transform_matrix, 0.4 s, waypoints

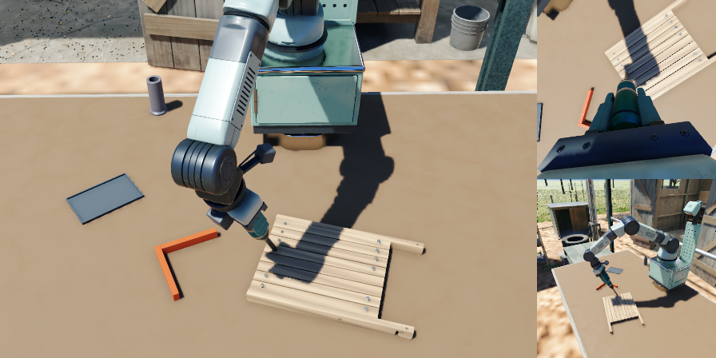R 499 -119 175, -37 27 -89, 64 76 -4, 37. Camera 1209 -91 915, -74 0 -67, 1 100 0
matrix: -0.670 0.644 -0.371 0.499 0.586 0.764 0.268 -0.119 0.456 -0.038 -0.889 0.175; gripper: 0.037

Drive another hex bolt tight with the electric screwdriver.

matrix: -0.727 0.648 -0.226 0.495 0.629 0.761 0.161 -0.109 0.277 -0.025 -0.961 0.201; gripper: 0.000
